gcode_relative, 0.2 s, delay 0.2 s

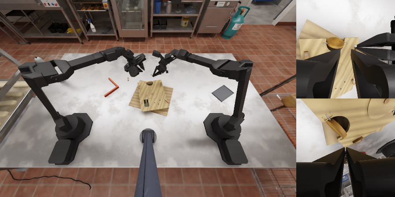R 419 -39 870, -20 66 -73, -92 12 37, 2. L 413 36 923, 19 -51 -84, 14 -83 54, 15. Head 0 60. Camera -93 0 1412, 50 0 -87, 0 -100 0

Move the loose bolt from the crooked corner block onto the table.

T1 G91 G1 X-2.3 Y6.7 Z5.2 A1.9 B-0.1 C0.7 S0.0
T2 G91 G1 X1.1 Y-7.1 Z-6.8 A-0.2 B0.1 C0.2 S15.1
